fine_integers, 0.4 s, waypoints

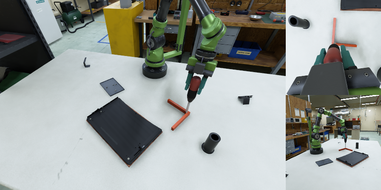R 397 -66 171, 12 -22 -97, -87 -50 0, 41. Camera 678 -441 542, -65 33 -69, 47 88 -2
39725,-6637,17111,25933,-14963,3291,4070

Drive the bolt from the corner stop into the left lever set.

39741,-6646,16709,25938,-14957,3301,3071
